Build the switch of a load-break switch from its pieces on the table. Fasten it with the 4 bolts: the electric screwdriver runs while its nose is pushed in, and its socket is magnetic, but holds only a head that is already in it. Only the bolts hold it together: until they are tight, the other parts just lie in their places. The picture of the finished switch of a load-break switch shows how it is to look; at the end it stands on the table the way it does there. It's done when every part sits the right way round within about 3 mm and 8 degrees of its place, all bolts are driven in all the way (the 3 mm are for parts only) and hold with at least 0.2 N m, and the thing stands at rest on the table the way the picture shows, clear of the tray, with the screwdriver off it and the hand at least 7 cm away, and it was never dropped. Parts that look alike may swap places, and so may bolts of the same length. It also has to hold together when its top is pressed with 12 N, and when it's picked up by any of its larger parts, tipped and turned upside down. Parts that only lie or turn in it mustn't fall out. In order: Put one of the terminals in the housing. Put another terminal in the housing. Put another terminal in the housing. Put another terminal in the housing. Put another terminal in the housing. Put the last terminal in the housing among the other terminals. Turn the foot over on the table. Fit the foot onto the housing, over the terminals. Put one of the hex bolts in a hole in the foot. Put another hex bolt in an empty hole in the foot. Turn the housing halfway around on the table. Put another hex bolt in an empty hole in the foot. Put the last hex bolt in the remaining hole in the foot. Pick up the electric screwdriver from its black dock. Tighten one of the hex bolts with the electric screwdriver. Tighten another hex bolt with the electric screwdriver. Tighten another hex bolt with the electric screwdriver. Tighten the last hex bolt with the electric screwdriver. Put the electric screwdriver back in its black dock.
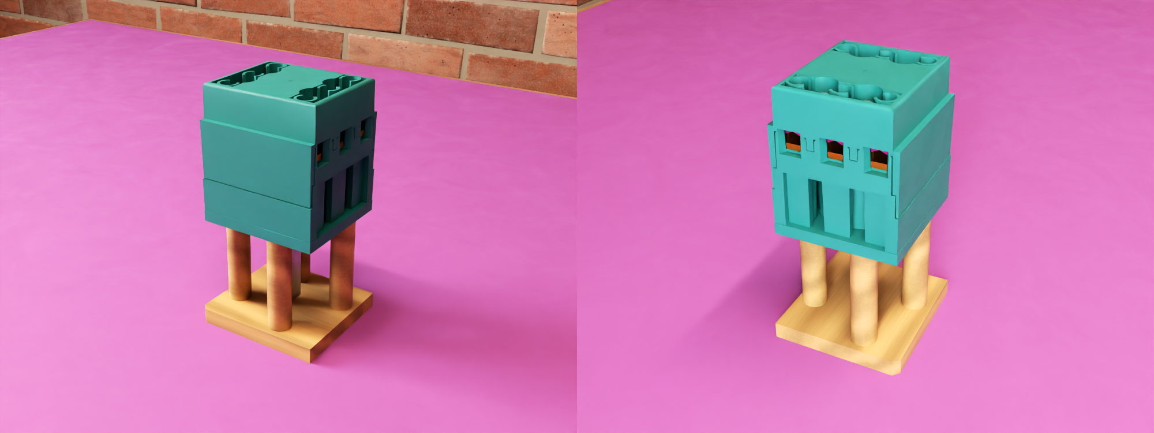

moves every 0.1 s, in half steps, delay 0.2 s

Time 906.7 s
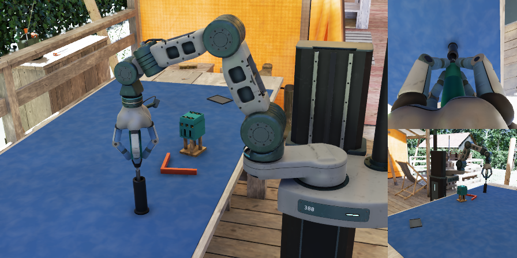C524 R454655565500600500512500401028t500480656i522500657m500527657r476500657e520565546

R498418499t500525485i461501472r540501472
R497418501i461501472r540501472
R497432501i461501472m499458472r540501472
R497452501i461501472m499458472r540501472
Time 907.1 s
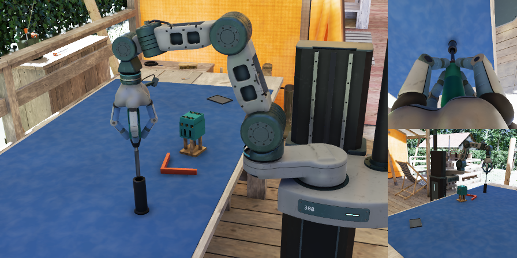C524 R454638565500600500512500401028t500480656i522500657m500527657r476500657e524563546

R499474502i461501472m499458472r540501472
Ri461501472m499458472r540501472
Ri460501472m499458471r540501472
Ri460501472m499458471r540502472
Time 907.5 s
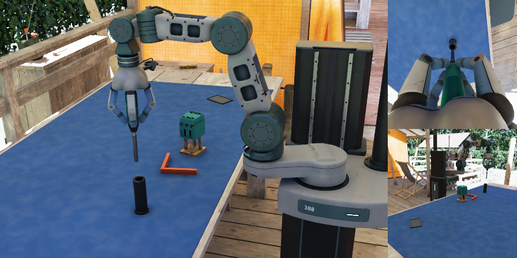C524 R454627565500600500512500401028t500480656i522500657m500527657r476500657e524563546

Ri460501472m499458471r540502472
Ri461502472m499458472r540502472 B498500500
Ri460502472m499458472r540502472 B491500500
Ri460502472m499458471r540502472 B479500500
Ri460502472m499458471r540502472 B465500501
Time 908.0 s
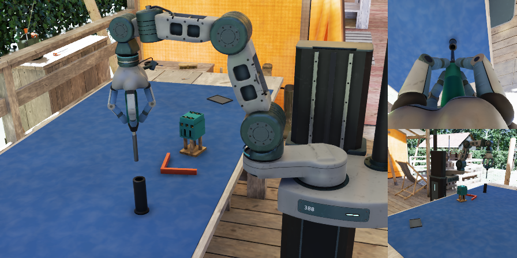C524 R454627565500600500512500401028t500480656i522500657m500527657r476500657e524563547

R503496502i460502472m498458471r540502472 B454500501
Rt500524485i460502472m498458471r540502472 B446500501
R501498498i460502472m498458471r540502472 B441500501
R500498500i460502471m498458471r540502471 B439500502
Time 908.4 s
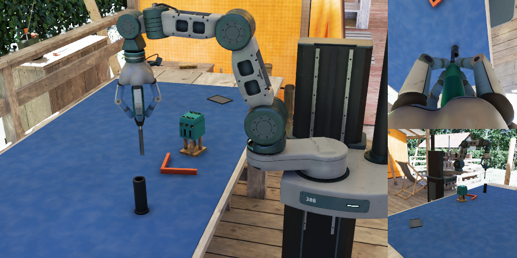C524 R458627578500600500512500401028t500480656i522500657m500527657r476500657e528563560

Ri460502471m498458471r540502471 B440500502
Ri460502471m498458471r540502471 B444500502
Ri460502471m498458471r540502472 B452500501
Ri460502472m498458471r540502472 B463500501
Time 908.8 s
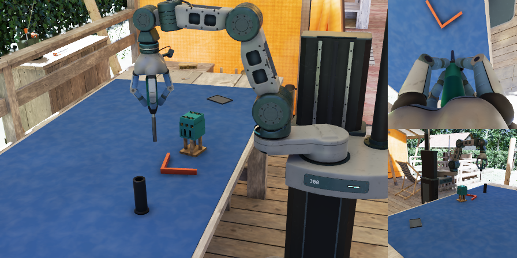C524 R466627602500600500512500401028t500480656i522500657m500527657r476500657e536563584

R499498497i460502471m498457471r540502471 B476500500
R499498497i460502471m498457471r540502471 B489500500
Ri460502472m498457471r541502472
Ri460502472m498457471r541502472
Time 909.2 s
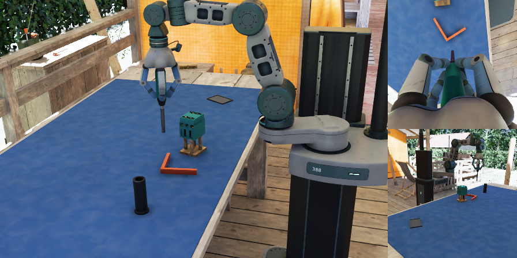C524 R471627618500600500513500401028t500480656i522500657m500527657r476500657e541563600

Ri460502472m498457471r541503472
Ri460502471m498457470r541503471
Ri460502471m498457470r541503471
Ri461503472m498457471r541503472
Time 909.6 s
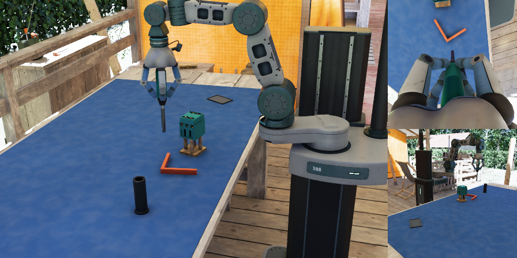C524 R471627618500600500513500401028t500480656i522500657m500527657r476500657e541563600

Ri461503472m498457471r540503472
Rt499524486i461503472m498457471r541503472
Ri461503472m498457470r541503471
Ri461503472m498457470r541503471
Ri461503472m498457470r541503471
R507496512i461503472m498457470r541503471
R513496528i461503472m498457470r541503471
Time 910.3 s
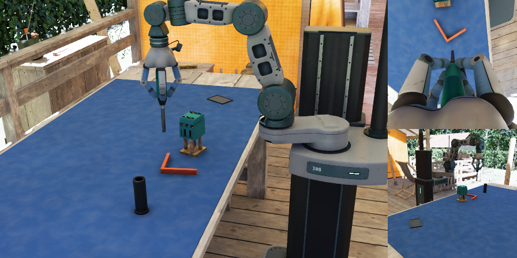C524 R471627618500600500513500401028t500480656i522500657m500527657r476500657e541563600

R524494554t499523486i461503472m498457470r541503471
R532494574t499523486i461503472m498457470r541503471
R541494590t499523486i461503472m497457470r541503471
R546498593t499523486i461503472m497457470r541503471
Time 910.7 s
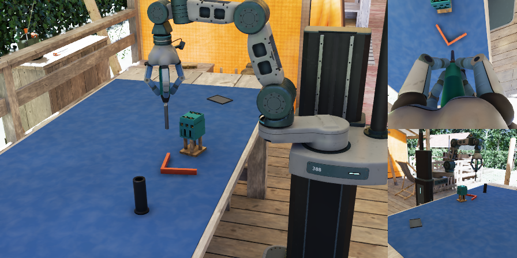C524 R475627626500600500513500401028t500480656i522500657m500527657r476500657e543563602

R546500593t499523486i461503472m497457470r541503471
R543498594t499523486i461503472m497457470r541503471
R544496595i461503472m497457470r541503472
R544496595i461503472m497456470r541503472
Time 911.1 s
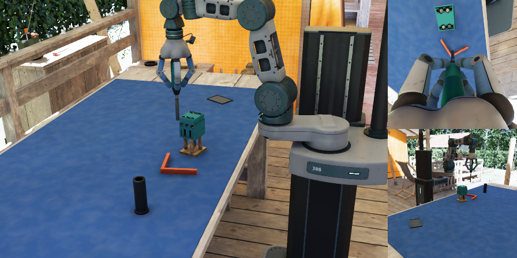C524 R483627645500600500513500401028t500480656i522500657m500526657r476500657e547562610

R540496587i461503472m497456470r541503471
R535498577i461503472m497457470r541503471
R526508551t499523487i461503472m497457471r541503472
R517520526t499523487i461503472m497457470r541503471
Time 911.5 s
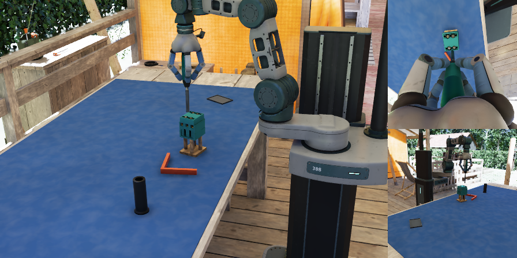C524 R492626664500600500513500401028t500480656i522500657m500526657r476500657e549562619

R506518506t499523487i461503472m497457470r541503471
Rt499523487i461503472m497457470r541503471
R501500498t499523487i461503472m497457470r541503471
R501498498t499523487i461503472m497457470r541503471
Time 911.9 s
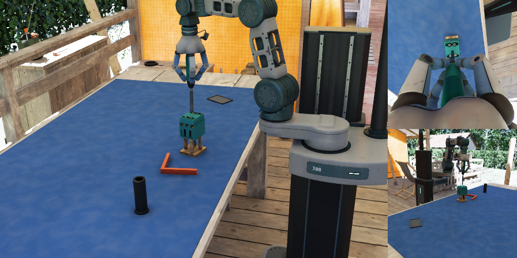C524 R495630669500600500513500401028t500480656i522500657m500526657r476500657e549563622

Rt499523487i461503472m497457470r541503471
Rt499523487i461503472m497457470r541503471
Rt499522487i461503472m497457470r541503471
Rt499522487i461503472m497457470r541503471
Rt499522487i461503472m497457470r541503471
Rt499522487i461503472m497457470r541503471
Rt499522487i461503472m497457470r541504471
Rt499522487i461504472m497457469r541504471
Rt499522487i461504472m497457469r541504471
Rt499522487i461504472m497457470r541504471
Rt499522487i461504472m497457470r541504471
Rt499522487i461504472m497457470r541504471
Rt499522487i461504472m497457470r541504471
Rt499522487i461504472m497457470r541504471
Rt499522487i461504472m497457470r541504471
Rt499522487i461504472m497457470r541504471
Rt499522487i461504472m497457470r541504471
Rt499522487i461504472m496457470r541504471
Rt499522487i461504472m496457470r541504471
Ri462504472m496457470r541504471
Ri462504472m496457470r541504471
Ri462504472m496457470r541504471
Rt499521488i462504473m496457471r540504472
Rt499521488i462504473m496457471r540504472
Rt499521488i462504473m496457470r541504471
Rt499521488i462504473m496457470r541504471
Rt499521488i462504473m496457470r541504471
Rt499521488i462504473m496457470r541504471
Rt499521488i462504473m496457470r541504471
Rt499521488i462504473m496457470r541504471
Rt499521488i462504473m496457470r541504471
Rt499521488i462504473m496457470r541504471
Rt499521488i462504473m496457470r541504471
Rt499521488i462504473m496457470r541504471
Rt499521488i462504473m496457470r541504471
Rt499521488i462504473m496457470r541504471
Rt499521488i462504473m496457470r541504471
Rt499521488i462504473m496457470r541504471
Rt499521488i462504473m496457470r541504471
Rt499521489i462504473m496457470r541504471
R501498513t499521489i462504473m496457470r541504471
R503498528t499521489i462504473m496457470r541504471
R504502534t499521488i462505473m496457469r541504471
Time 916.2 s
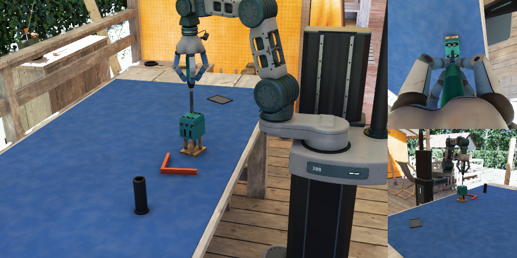C524 R495630669500600500513500401028t500479656i522500657m500526657r476500657e549563622

R502508526t499521488i462505473m496457469r541505471
R503508514t499521488i462505473m496457469r541505471
Rt499521488i462505473m496457469r541505471
Rt499521489i462505473m496457470r541505471
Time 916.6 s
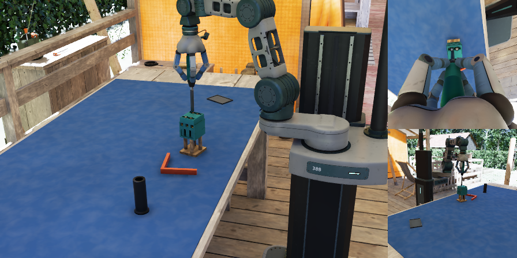C524 R495631675500600500513500401028t500479656i522500657m500526657r476500657e548564626

Rt499520489i462505473m496457470r541505471
Rt499520488i462505473m495457469r541505471
Rt499520488i462505473m495457469r541505471
Rt499520488i462505473m495457469r541505471
Rt499520489i462505473m495457470r540505471
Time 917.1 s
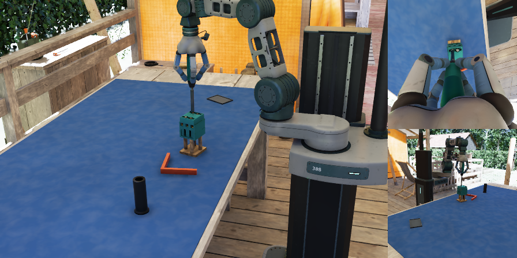C524 R495631675500600500513500401028t500479656i522500657m500526657r476500657e548564626

Rt499520489i463505473m495457470r540505471
Rt499520489i463505473m495457469r540505471
Rt499520489i463505473m495457469r541505471
Rt499520489i463505474m495457470r541505471
Rt499520489i463505474m495457470r541505471
Rt499520489i463505473m495457469r540505471
Rt499520489i463505473m495457469r540505471
Rt499520489i463505473m495457469r541505471
R500502500t499520490i463505474m495457470r541505471
R499510502t499520490i463505474m495457470r541505471
R499510502t499520489i463505473m495457469r541505471
R500504500t499520489i463505474m495457469r541505471
R500502500t499520489i463505474m495457470r541505471
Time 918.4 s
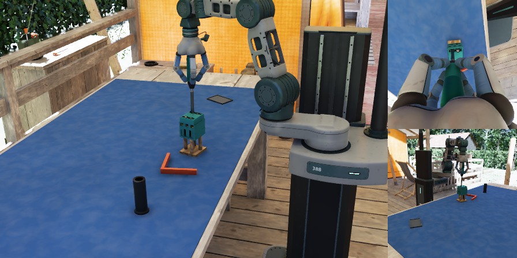C524 R495633676500600500513500401028t500479657i522500657m500526657r476500657e548564626

R500506500t499520489i463505474m495457470r541505471
Rt499520489i463505474m495457470r541505471
R500508500t499520489i463505474m495457470r541505471
Rt499520489i463505474m495457470r541505471
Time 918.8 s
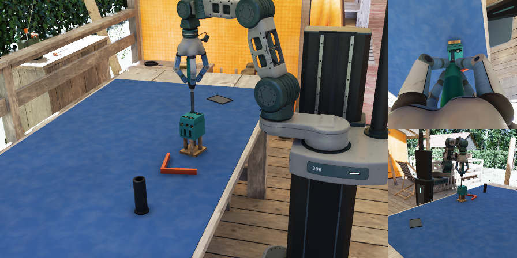C524 R495633676500600500513500401028t500479656i522500657m500526657r476500657e548564626

R498506499t499520490i463505474m495458471r541505471
R498506499t499520489i463505474m495458470r541505471
R501504498t499520490i463505474m495457470r541505471
R500506500t499520489i463505474m495457469r541505471
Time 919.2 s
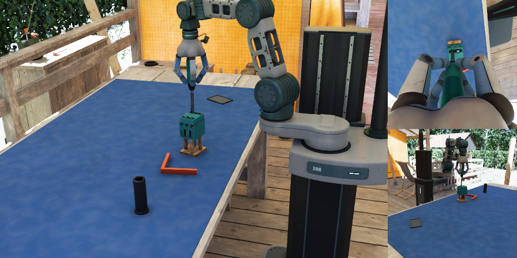C524 R495634676500600500513500401028t500479656i522500657m500526657r476500657e547564626

R500506500t499519490i463505474m495457470r541505471
Rt499519489i463505474m495458470r541505471
Rt499519490i463505474m495458471r541505471
Rt499519490i463505474m495457470r541505471
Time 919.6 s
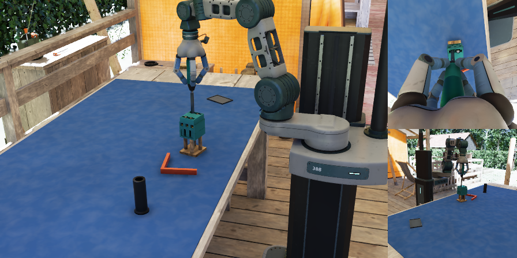C524 R495635676500600500513500401028t500479656i522500657m500526657r476500657e547564626

Rt499519490i463505474m495457470r541505471
Rt499519490i463505474m494457470r541505471
Rt499519490i463505474m494458471r541505471
R500508500t499519490i463505474m494458471r541505471
